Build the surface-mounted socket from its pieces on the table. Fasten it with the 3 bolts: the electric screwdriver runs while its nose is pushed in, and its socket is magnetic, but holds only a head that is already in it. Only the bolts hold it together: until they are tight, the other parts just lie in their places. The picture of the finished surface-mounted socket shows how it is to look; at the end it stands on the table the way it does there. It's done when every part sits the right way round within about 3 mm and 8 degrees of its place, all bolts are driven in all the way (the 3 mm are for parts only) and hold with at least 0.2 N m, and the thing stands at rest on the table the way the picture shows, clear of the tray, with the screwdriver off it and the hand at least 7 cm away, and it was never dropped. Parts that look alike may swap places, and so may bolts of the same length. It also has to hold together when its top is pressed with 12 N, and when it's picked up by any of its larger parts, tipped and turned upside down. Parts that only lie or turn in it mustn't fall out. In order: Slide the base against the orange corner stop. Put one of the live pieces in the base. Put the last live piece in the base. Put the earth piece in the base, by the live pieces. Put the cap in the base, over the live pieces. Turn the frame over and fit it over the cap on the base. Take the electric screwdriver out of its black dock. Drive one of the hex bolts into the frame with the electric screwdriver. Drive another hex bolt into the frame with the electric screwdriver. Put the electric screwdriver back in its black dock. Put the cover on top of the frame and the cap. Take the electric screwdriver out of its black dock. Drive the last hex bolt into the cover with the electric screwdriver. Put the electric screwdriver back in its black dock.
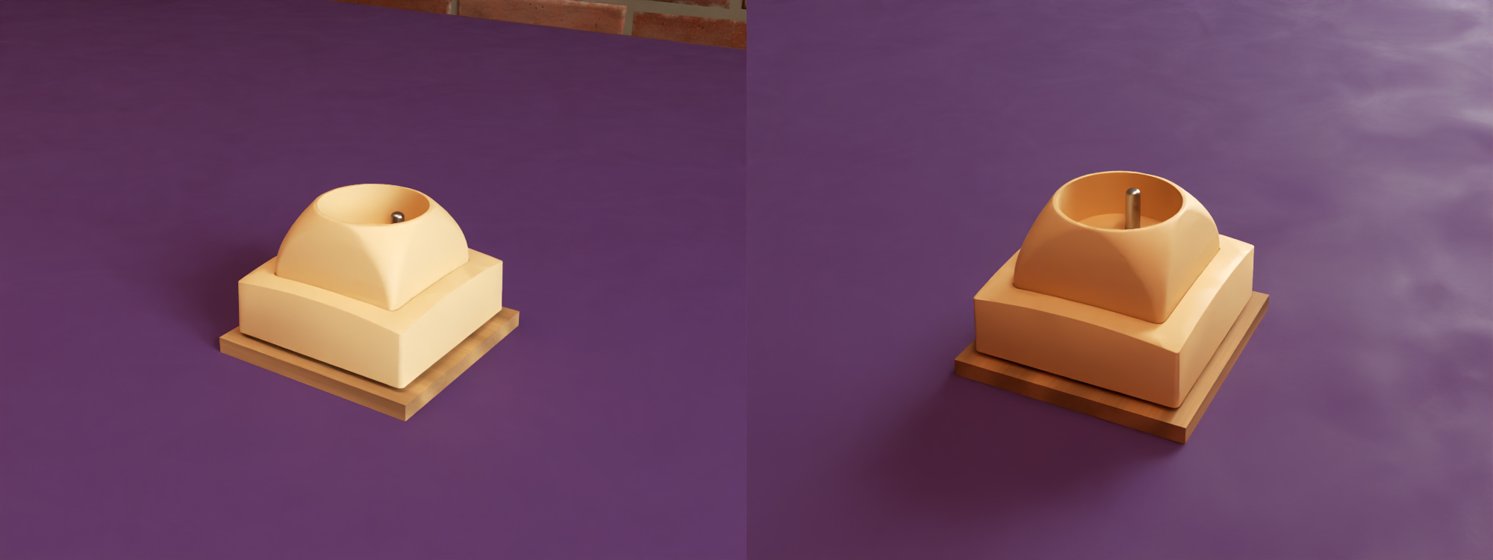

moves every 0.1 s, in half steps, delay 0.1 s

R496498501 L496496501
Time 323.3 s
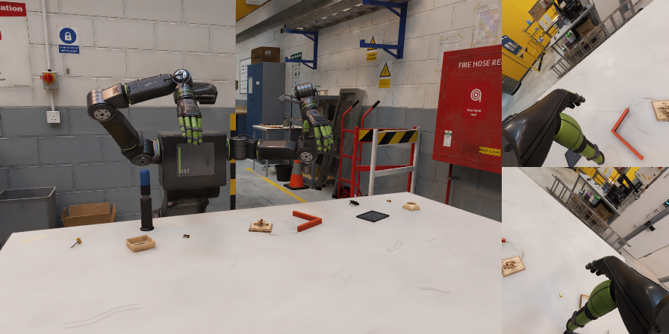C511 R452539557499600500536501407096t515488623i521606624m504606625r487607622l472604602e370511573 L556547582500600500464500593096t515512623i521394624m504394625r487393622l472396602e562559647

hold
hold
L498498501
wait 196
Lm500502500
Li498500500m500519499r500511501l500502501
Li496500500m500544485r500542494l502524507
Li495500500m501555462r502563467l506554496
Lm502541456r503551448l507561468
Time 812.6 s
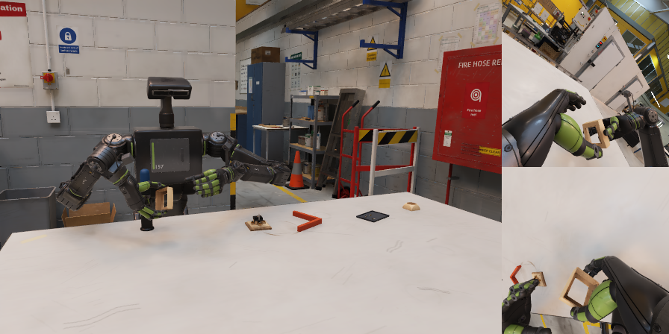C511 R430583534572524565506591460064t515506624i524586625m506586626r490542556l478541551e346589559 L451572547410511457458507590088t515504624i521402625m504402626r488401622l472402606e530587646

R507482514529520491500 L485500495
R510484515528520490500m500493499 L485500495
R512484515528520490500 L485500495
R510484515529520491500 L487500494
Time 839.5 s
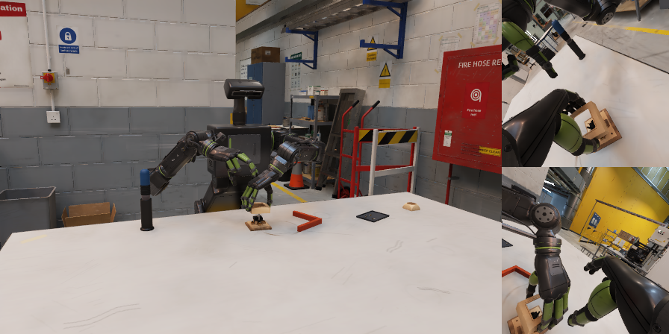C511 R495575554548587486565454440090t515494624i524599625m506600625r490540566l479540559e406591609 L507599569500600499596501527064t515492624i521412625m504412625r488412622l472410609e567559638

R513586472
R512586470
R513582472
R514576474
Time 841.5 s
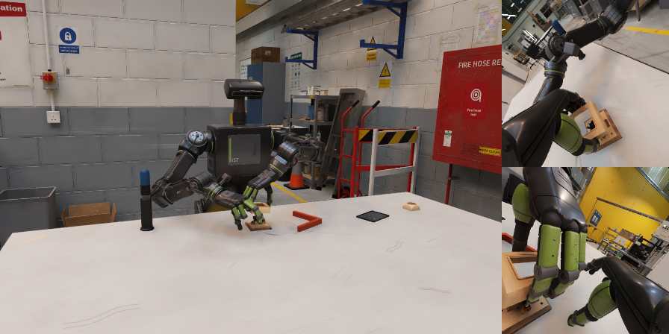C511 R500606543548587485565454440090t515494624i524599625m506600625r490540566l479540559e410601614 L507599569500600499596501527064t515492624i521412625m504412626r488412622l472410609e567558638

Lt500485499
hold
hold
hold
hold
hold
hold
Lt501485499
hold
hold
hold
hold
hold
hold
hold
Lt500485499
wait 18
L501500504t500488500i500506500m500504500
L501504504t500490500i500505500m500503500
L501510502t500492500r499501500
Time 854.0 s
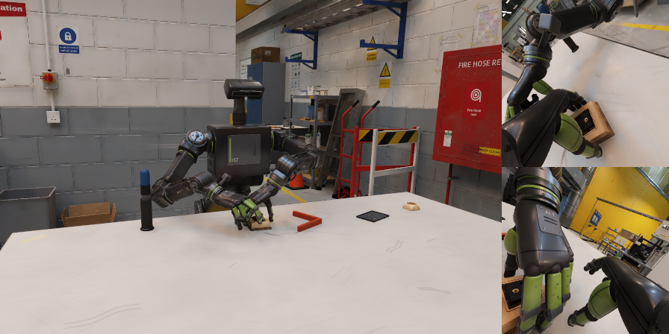C511 R500606543548587485565454440090t515494624i524599625m506600625r490540566l479540559e410601613 L507612569502600500596498526085t515503625i521403625m504403625r488402622l472402606e566564638

R501464502 L501472502
R499456503 L501464502
R499456503 L503460501
R501458502 L503462501
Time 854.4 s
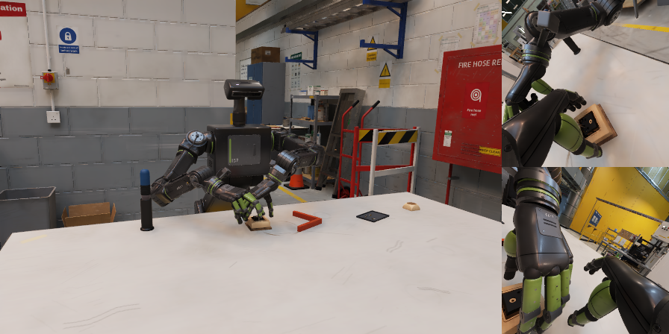C511 R499599543548587485565454440090t515494624i524599625m506600625r490540566l479540559e410598611 L507606569502600500596498526085t515503625i521403625m504403625r488402622l472402606e566561638

R501470502 L501472504
R501480504 L500484504
hold
R501496502
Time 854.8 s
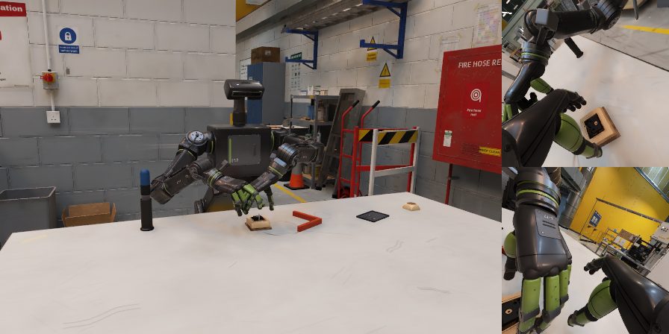C511 R500593543548587485565454440090t515494624i524599625m506600625r490540566l479540559e411597610 L507601569502600500596498526085t515503625i521403625m504403625r488402622l472402606e566559638

hold
hold
Rt501501500i500501500
Rt518512502i502511496m500506500r500499503l500499500
Rt544537496i505527488m500524497r499503525l500498508
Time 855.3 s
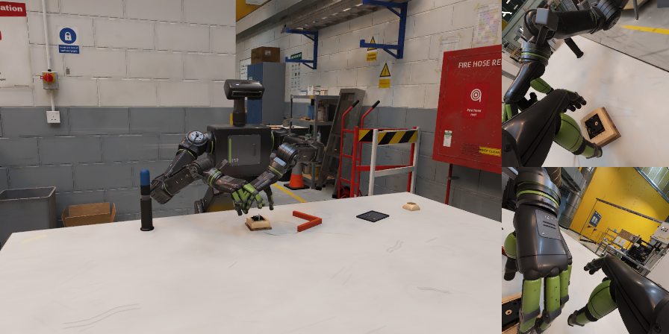C511 R499594543548587485565454440089t519497625i524602625m506601625r490540566l479539559e411597610 L507601569502600500596498526085t515503625i521403625m504403625r488402622l472402606e566559638

Rt554566478i508537477m500538489r495536552l493514536
Rt537580461i508532475m500544478r489588539l480554542
Rt516557465m499533476r488602501l473578517
Rt500530477m499518483r492572475l477569487 Ll497498500
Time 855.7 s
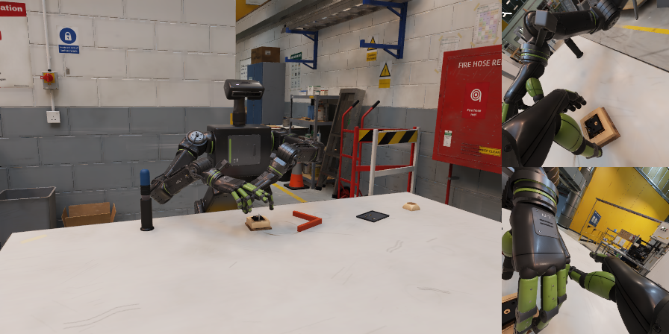C511 R499594543548587485565454440052t574577593i533639602m506650606r480619616l460587605e411597610 L507601569502600500596498526085t515503625i521403625m504403625r488402622l473402606e566559638

Rt494510494i502507491m500507492r497526480l491534481
Rr499508492l497512488
Rt499501500m500501499l499504495 Ll501500500
Ll500499500
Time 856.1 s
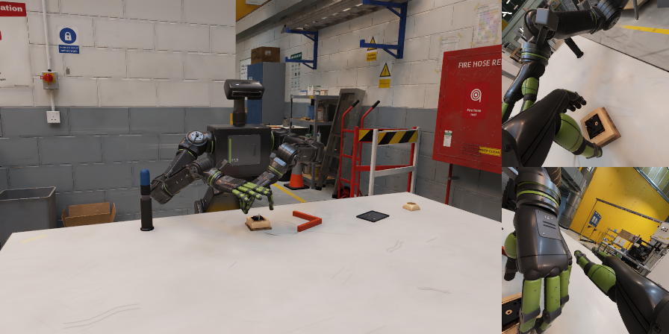C511 R499594543548587485565454440048t569587587i534644595m506657598r477647594l451622583e411597610 L507601569502600500596498526085t515503625i521403625m504403625r488402622l472403606e566559638

hold
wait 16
R501492504i499493508m500490511r501490511l503491510 L506496504500498500500
R503478507497500503500i498490510m500487514r502488513l503489512 L514494510500492500500
R502458512493498505500r502487513l503489511 L530492517498486501500
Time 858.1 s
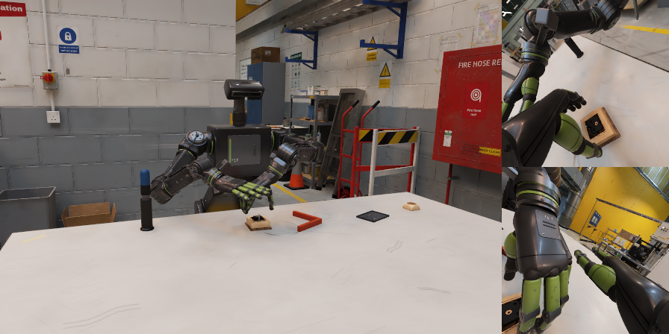C511 R499593543548587485566454440043t569588586i534640601m506652604r477643599l452619587e411596609 L508601569502600501596498528085t515503625i521403625m504403625r488402622l472403606e568559639

R504436518490498508500i499494504m500494505r501494506 L548490527498478501500
R506418523487498511500i500501498m500499501r500499501l500499501 L563490532500472500500e577488540
R509404529485498512500t499501500i501507493m500498502r500498502l501498502 L571486536500468500500
R509400529483498513500t497502499i501504495m500493505r501495504l501496503 L575486536501464502500
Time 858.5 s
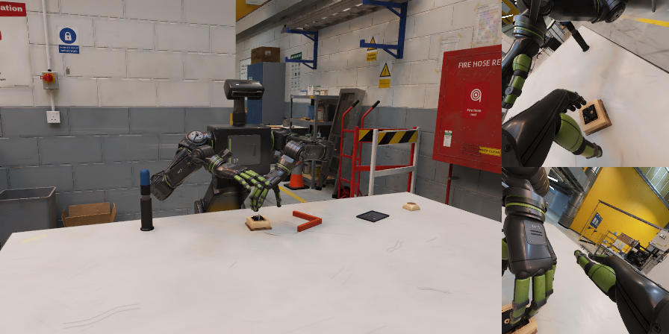C511 R500579546542588479569453445034t569588586i532631610m506644611r479635608l454612595e412588605 L519599574502600500590498544085t515503625i521403625m504403625r488402622l472403606e584557647

R510398528483498513500t496503499i500500499m500489508r501491506l502493505 L578486537501464502500
R510404528483498513500i500496502m500488508r501490506l502493505 L580488538500464500500
R511418530482498515500t502498501i500499500m500503498r500503498l499504497 L579488539500464500500e562482562
R511436534480496516500i500502498 L577486540500466500500
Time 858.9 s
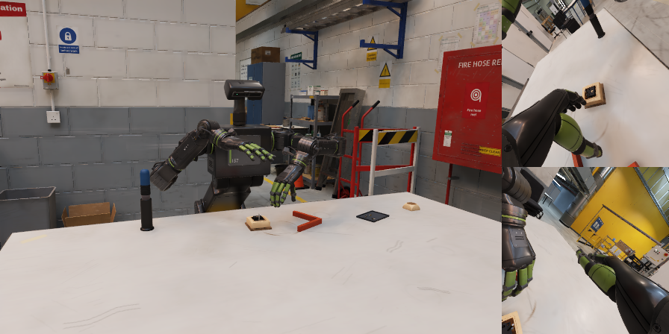C511 R502558551534588468575454452024t565590585i532628612m506632620r480625614l456604600e416576599 L536597582501600500574499567085t515503625i521403625m504403625r488402622l472403606e599554661

R512458538477496517500 L573486537500466500500
R512484543473496521500 L572490537502464499500
R510492543472496521500 L573484537500464500500
R510498543472496521500 L573486537500464500500
